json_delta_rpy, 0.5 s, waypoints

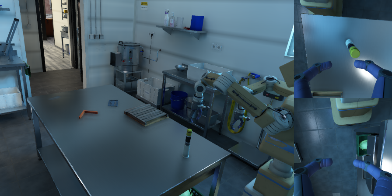R 398 -135 103, 0 -1 -100, 14 99 -1, 44, tips 0 -31 130, 0 30 131. L 471 301 254, 0 0 -100, -12 99 0, 47, tips 0 32 130, 0 -32 130. Base. Camera -301 1351 894, 72 -59 -37, -61 -79 7

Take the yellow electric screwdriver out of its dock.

{"right": {"position": {"x": -0.1, "y": 0.2, "z": 0.1}, "rotation": {"roll": -0.1, "pitch": 0.0, "yaw": 0.0}, "thumb": {"thumb_x": 0.0, "thumb_y": -0.1, "thumb_z": 0.0}, "index": {"index_x": 0.0, "index_y": 0.1, "index_z": -0.1}}, "left": {"position": {"x": -5.1, "y": 41.5, "z": -31.2}, "rotation": {"roll": 0.3, "pitch": 0.2, "yaw": -6.0}, "thumb": {"thumb_x": 0.0, "thumb_y": 0.2, "thumb_z": 0.0}, "index": {"index_x": 0.0, "index_y": -0.2, "index_z": 0.0}}, "base": {"forward": -0.1, "left": 0.3, "turn_left": 0.0}}
